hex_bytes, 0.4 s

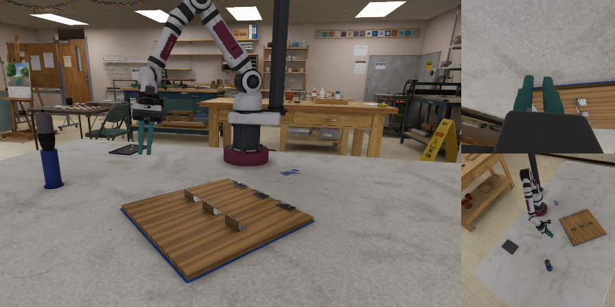R -245 201 784, 3 85 -52, 97 10 22, 12. Camera 295, 0 26 97, 100 -2 0

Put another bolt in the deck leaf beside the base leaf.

BFD5CD6658A7A3B9F6DB1
